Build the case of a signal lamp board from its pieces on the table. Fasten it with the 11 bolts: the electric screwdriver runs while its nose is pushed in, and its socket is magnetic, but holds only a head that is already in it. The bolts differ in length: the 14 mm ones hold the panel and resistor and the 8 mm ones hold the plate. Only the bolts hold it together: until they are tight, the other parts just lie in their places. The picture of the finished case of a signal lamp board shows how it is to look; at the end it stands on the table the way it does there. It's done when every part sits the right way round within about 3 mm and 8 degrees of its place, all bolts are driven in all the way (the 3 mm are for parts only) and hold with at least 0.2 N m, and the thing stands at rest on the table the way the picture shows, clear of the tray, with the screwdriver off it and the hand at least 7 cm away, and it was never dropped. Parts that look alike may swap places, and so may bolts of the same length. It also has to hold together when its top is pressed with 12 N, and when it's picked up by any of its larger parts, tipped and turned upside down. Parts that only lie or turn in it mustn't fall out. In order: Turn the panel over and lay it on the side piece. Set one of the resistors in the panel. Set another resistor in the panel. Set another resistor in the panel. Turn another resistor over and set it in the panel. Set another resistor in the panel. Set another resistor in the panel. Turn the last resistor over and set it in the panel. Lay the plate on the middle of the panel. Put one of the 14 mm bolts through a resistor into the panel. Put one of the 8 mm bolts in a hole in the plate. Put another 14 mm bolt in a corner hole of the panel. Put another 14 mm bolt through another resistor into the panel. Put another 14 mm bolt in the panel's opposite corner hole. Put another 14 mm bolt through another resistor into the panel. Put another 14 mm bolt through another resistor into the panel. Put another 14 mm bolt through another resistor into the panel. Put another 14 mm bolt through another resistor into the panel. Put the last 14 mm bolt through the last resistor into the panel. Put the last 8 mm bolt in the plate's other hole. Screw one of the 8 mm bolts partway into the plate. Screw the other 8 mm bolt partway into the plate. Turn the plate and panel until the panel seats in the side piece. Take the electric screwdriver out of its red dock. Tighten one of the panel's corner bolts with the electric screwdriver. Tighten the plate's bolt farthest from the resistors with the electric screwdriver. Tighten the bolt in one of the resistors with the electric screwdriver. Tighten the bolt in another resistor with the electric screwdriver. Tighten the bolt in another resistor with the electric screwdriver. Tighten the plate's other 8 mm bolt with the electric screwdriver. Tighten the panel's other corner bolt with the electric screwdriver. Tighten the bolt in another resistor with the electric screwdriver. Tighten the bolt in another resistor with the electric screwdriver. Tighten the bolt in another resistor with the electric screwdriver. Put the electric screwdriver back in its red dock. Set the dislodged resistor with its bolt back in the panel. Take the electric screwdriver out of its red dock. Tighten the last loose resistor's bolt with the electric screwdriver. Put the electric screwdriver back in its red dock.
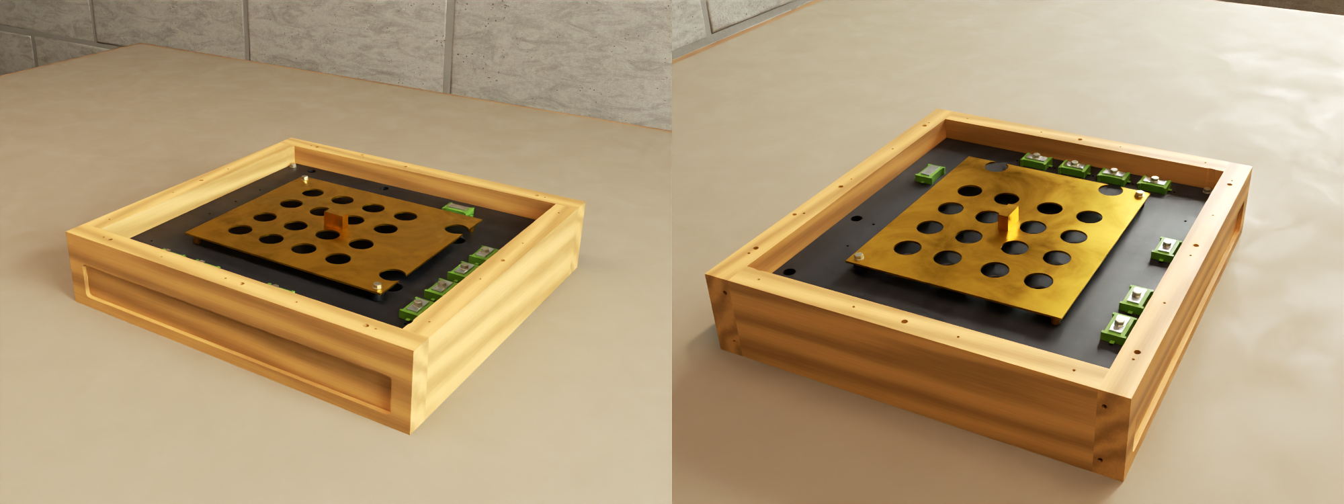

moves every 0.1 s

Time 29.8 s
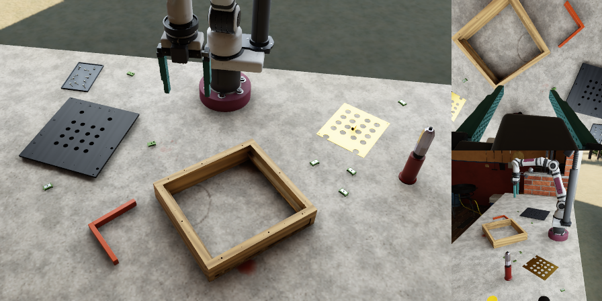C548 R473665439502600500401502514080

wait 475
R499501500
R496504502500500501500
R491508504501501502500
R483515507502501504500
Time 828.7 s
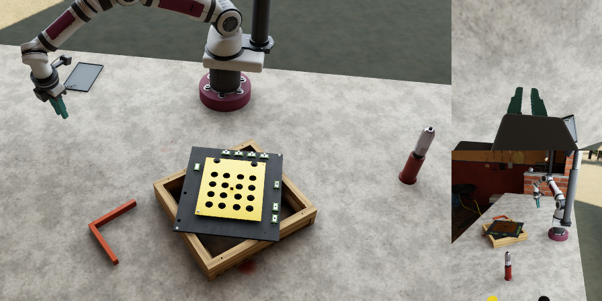C548 R371730493498599516420489559014

R481503549491521500500
R483503551491521500500
R484503553490521500500
R485503554490521501500
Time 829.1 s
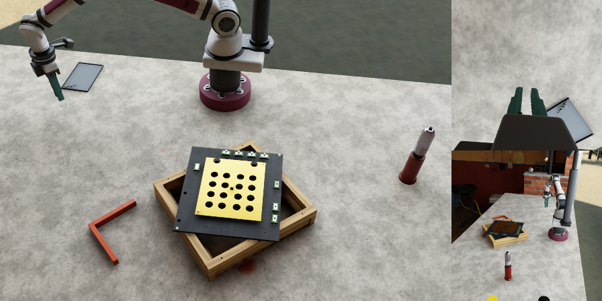C548 R364731514502600501442500582014

R488502554491521501500
R491502553491521501500
R494504550491520501500
R497509540493516501500
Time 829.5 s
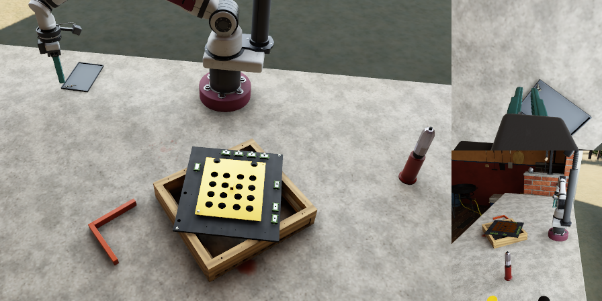C548 R360732536499599487469512594014

R498515523497509501500
R500518509499504501500
R500516503
R500512501
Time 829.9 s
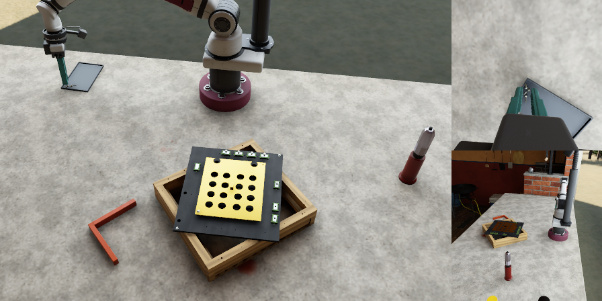C548 R360739541497599485475514596014

R500505500
hold
hold
R500500500
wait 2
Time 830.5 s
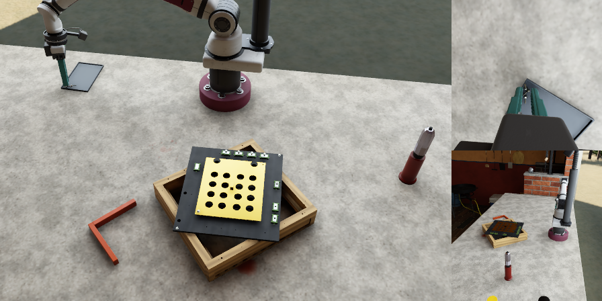C548 R360740540497599485474514596014

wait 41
R500500500500502500500
R501500500500506499500
R502499500500512498500
R502499500501517497500
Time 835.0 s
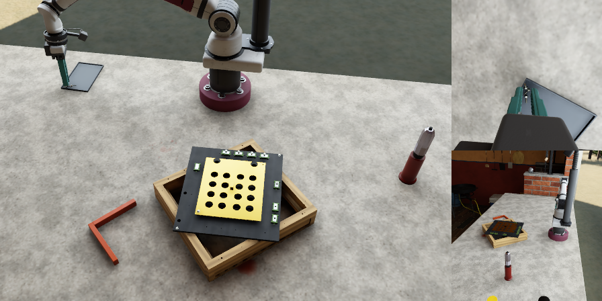C548 R360740540497599485484514598014

R502499501501522497500
R503499501500526496500
R503498501500528496500
R503498500501529496500
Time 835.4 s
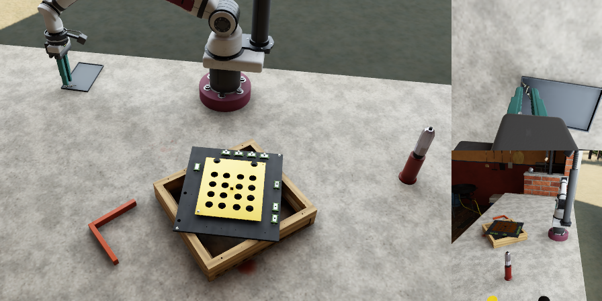C548 R361739541498599487520513597014

R503498500501529496500
R503499501500529497500
R502499501500528497500
R502498500501528497500
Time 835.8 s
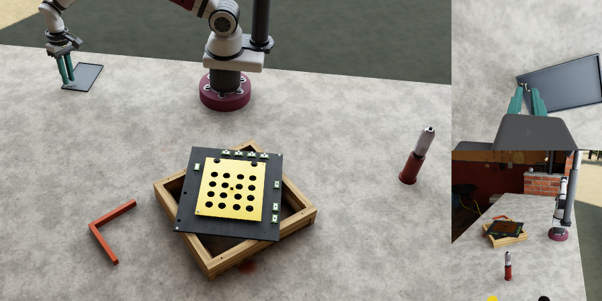C548 R362739541498599489560510580014

R503498500501529497500
R503498500501529497500
R502499500500529497500
R502499501500528497500
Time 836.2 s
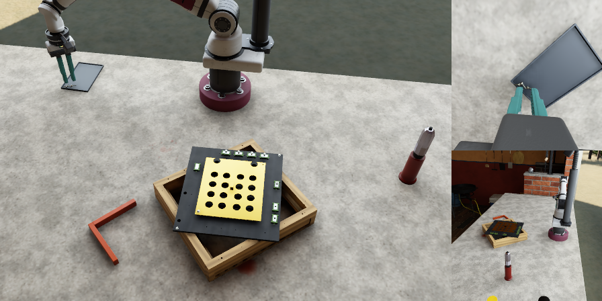C548 R363738541499600491588505547014

R503499501501528497500
R503498500501529498500
R502498500501529498500
R502498500501528498500
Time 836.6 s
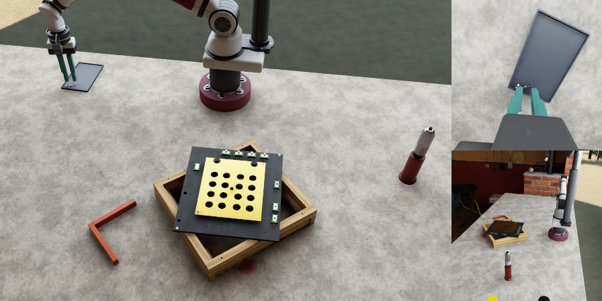C548 R364737541499600493599502512014

R502498500501528498500
R502498500501529498500
R502499501501529499500
R502499500501528499500
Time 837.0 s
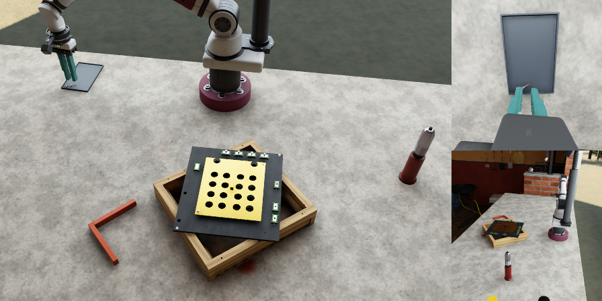C548 R365737541499600495594499465014

R503499500501529499500
R503499501501529499500
R503498501501529499500
R502498501501529499500
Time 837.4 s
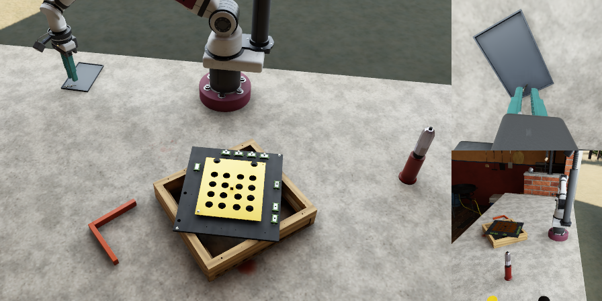C548 R366736542499600497570498429014

R502499500501528499500
R502499500502527499500
R502503500501523499500
R501507500501518500500
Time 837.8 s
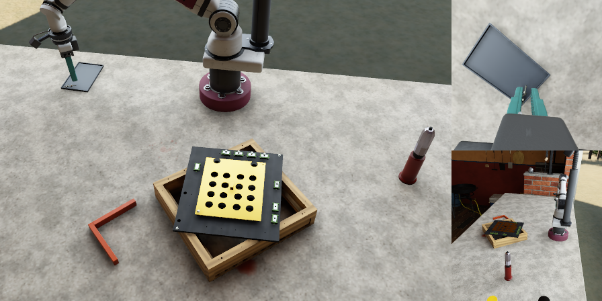C548 R367736542500600499538499408014

R500511500501510500500
R500512500500503500500
R500508500
hold
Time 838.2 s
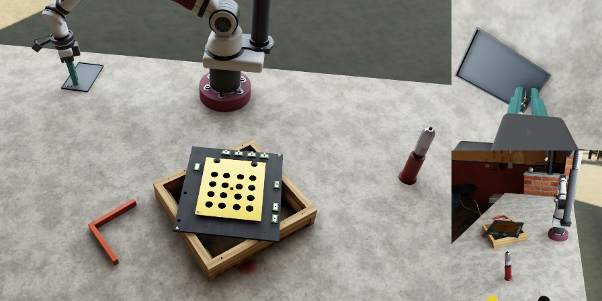C548 R367740542500600499529499404014

hold
hold
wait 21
R500502501
R500503501500500500503
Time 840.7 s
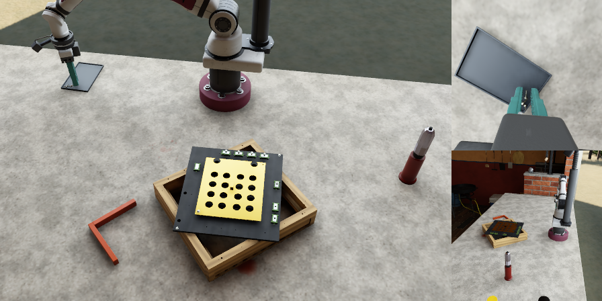C548 R367741542500600499530499405014

R500504501
R500504501500500500497
R500504501
R500504501
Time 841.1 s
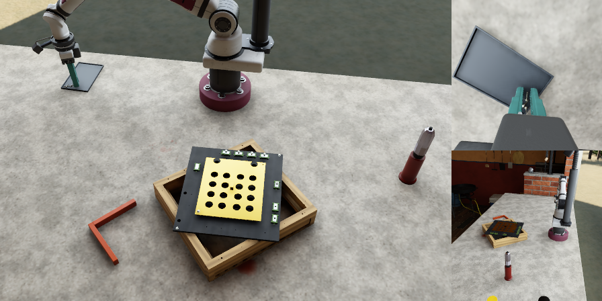C548 R367742542500600499530499405012

R500504501
R499503501
R500503500
hold
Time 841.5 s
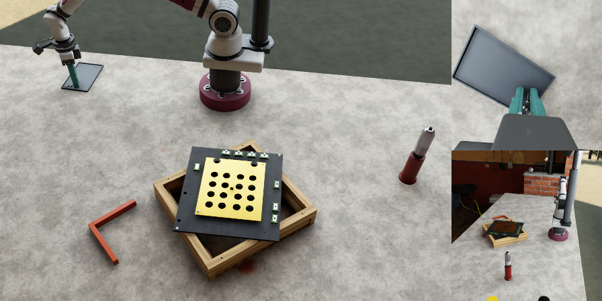C548 R367744543500600499530499405011

R501503499
R501504500
R500500500
hold
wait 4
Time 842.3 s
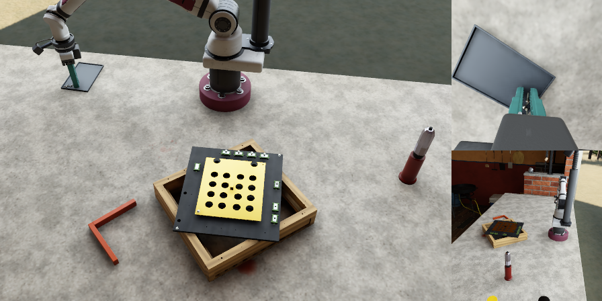C548 R367744543500600499530499405011

hold
R501500500500500500489
hold
hold
hold
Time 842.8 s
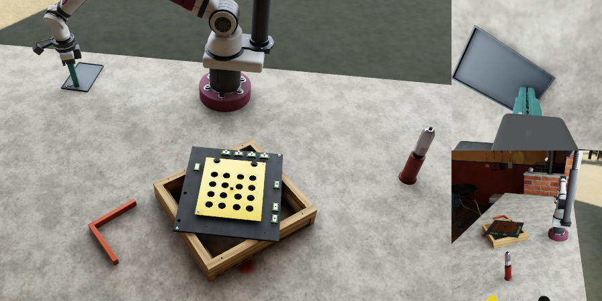C548 R367744543500600499530499405002

hold
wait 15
R500498500
R500496500
R504496502
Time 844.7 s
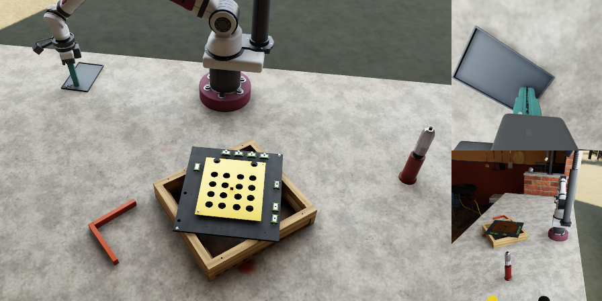C548 R367743543500600499530499405002

R510497505501501500500
R511499506
R508501505
R505503503
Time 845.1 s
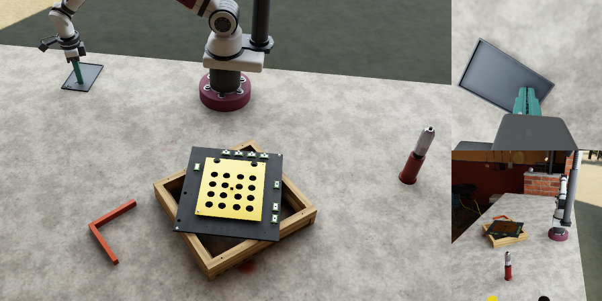C548 R371742545500600500529500404002

hold
hold
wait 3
R500501500
R500502499
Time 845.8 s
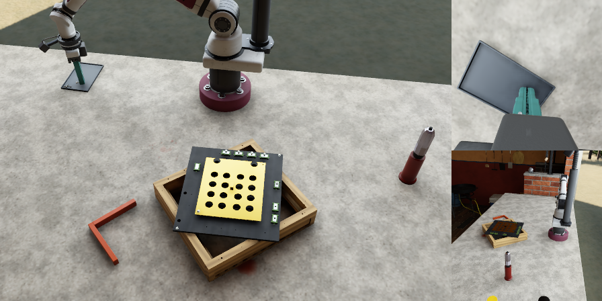C548 R371743545500600500529500404002

R500503499
R500503500
R500503500
R500500500
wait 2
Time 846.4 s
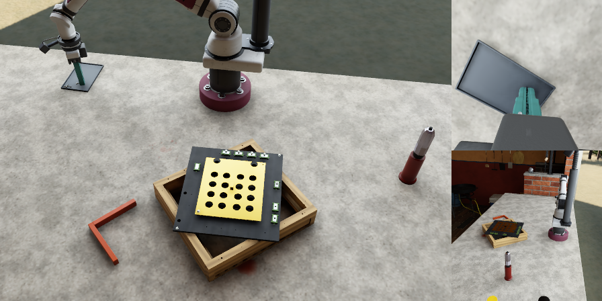C548 R371744545500600500529500404002

hold
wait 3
R500500500500500500514
R500500500500500500509
hold
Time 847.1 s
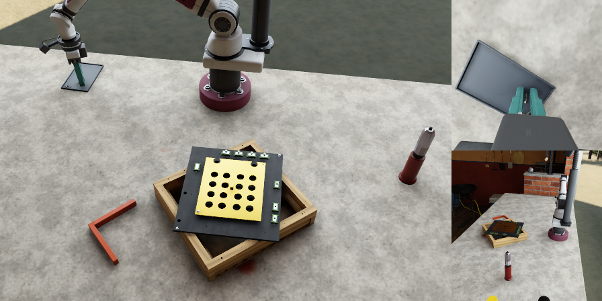C548 R371744545500600500529500404011

hold
R500499500
R500494500
R498490499500500498503
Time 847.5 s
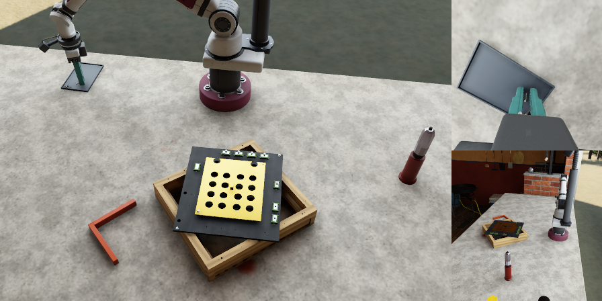C548 R371743545500600500529500404011

R494492497501500494500
R490496495502499491504
R490498495503499491500
R492499496503500492500
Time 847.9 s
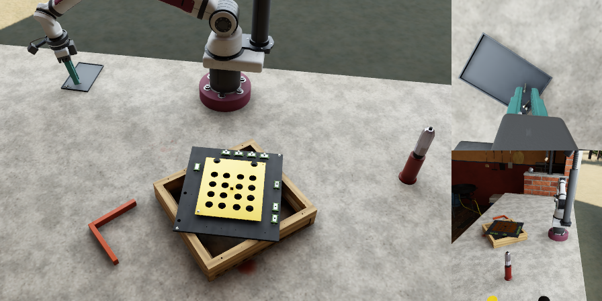C548 R368740543511599502530499405015

R495500497
R498501499500500499500
hold
hold
hold
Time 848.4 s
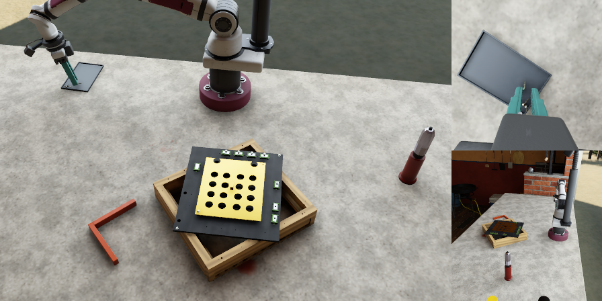C548 R367740542515599504530499405015

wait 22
R500500500500500500503
R500501501
R499503501500500500497
R499504502500499500500
R499505502
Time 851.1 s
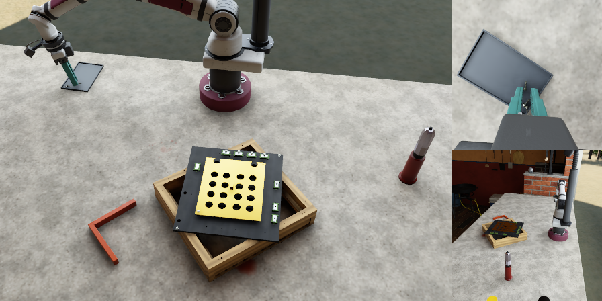C548 R366741543515599504530499405012

R499505502
R499504501
R500503500
R500503500
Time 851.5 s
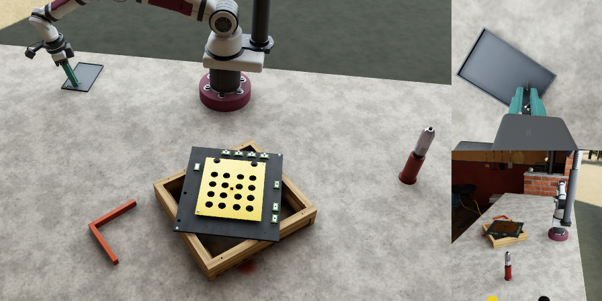C548 R366743543515599504531499405012

R500503500
R499503500
R500500500
R500500500
hold
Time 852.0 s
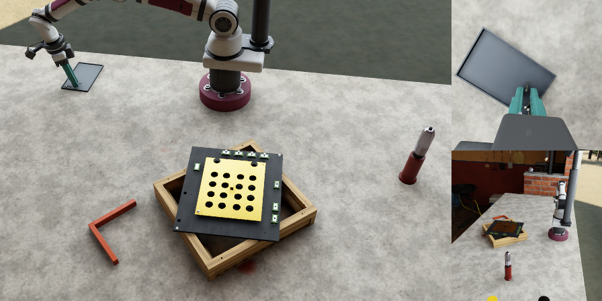C548 R366743543515599504531499405012

hold
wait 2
R500500500500500500488
hold
hold
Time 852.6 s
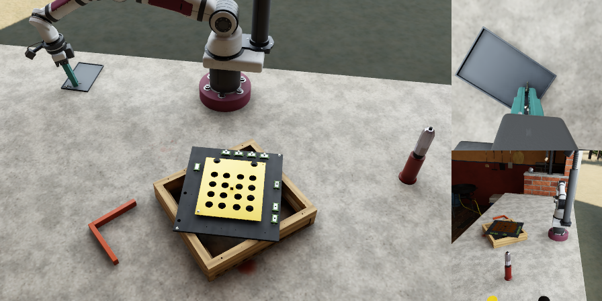C548 R366743543515599504531499405006

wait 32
R500495500
R500489500
R500479500
R500471499500498500500
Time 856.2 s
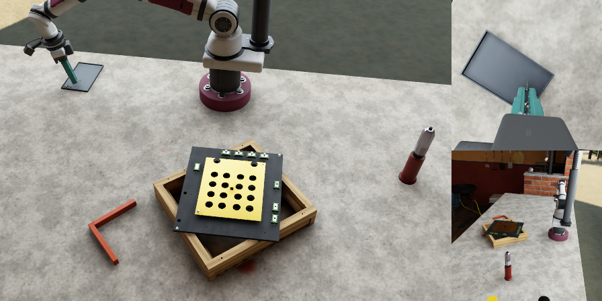C548 R366740543515599504531499405006

R499471493501494499500
R499476485502488499500
R499484475503481499500
R499492467503475498500
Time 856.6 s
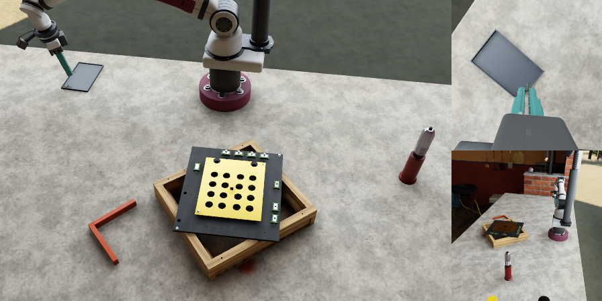C548 R366728537514599509547502412006

R499496463504472497500
R500497462504471498500
R502498461504470498500
R503499461504470497500
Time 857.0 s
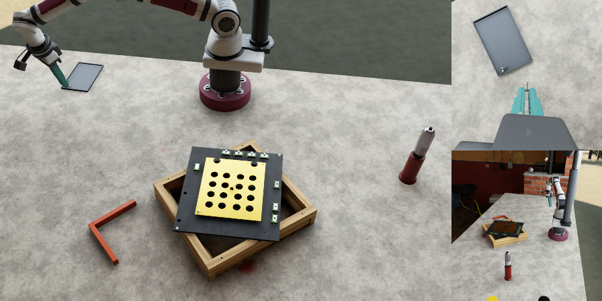C548 R366727523511597519576504435006

R504499462505470496500
R504499462505471496500
R505498462505471496500
R507498461505470496500
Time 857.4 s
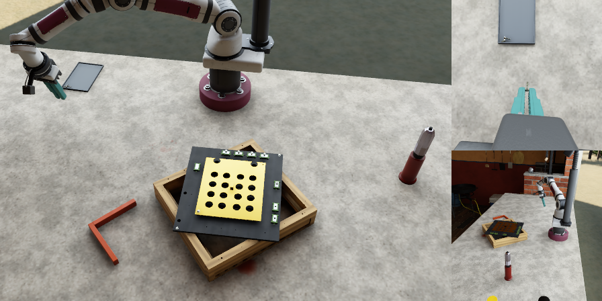C548 R368726505504595532598503480006

R508498462505471496500
R509497462506471496500
R511497463506471495500
R513497464507471495500
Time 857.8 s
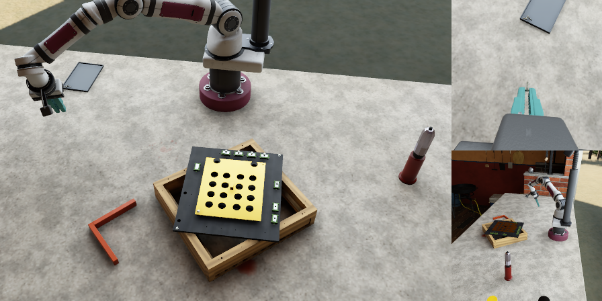C548 R373725489493592540597497524006

R514497464507471495500
R515497464507472495500
R517498464508472495500
R518498463509472496500
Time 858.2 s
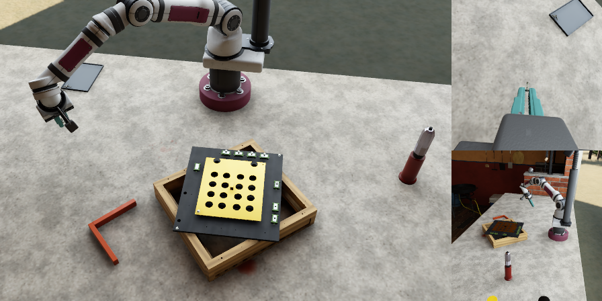C548 R380724473481587545578485561006

R519498464509472495500
R520498466510472495500
R521499468510472495500
R522498468510473496500
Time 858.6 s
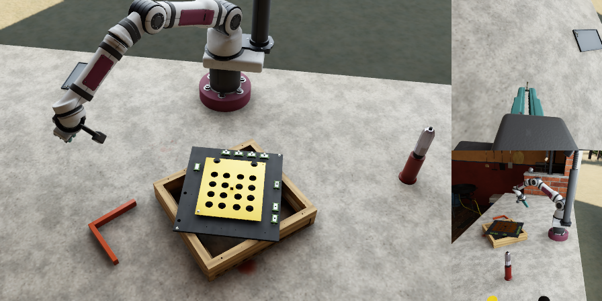C548 R388723459467582546545470584006

R523498469511473496500
R523498469512473496500
R525498469512473496500
R526498469512473496500
